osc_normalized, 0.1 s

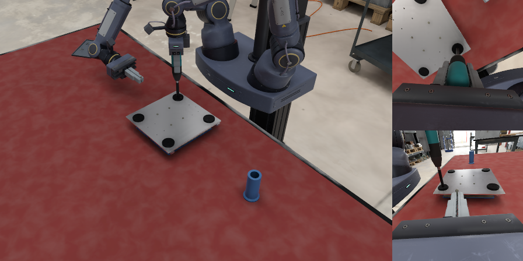R 481 -120 94, -20 97 -16, 98 21 0, 2. L 396 4 180, 0 0 -100, -58 -81 0, 35. Base. Camera 1029 912 872, -46 -58 -67, -79 62 0

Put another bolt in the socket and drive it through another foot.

[0.000, 0.000, 0.000, 0.000, 0.000, 0.000, 1.00, 0.001, 0.000, 0.011, 0.000, 0.000, 0.000, 0.98, 0.000, 0.000, 0.000]
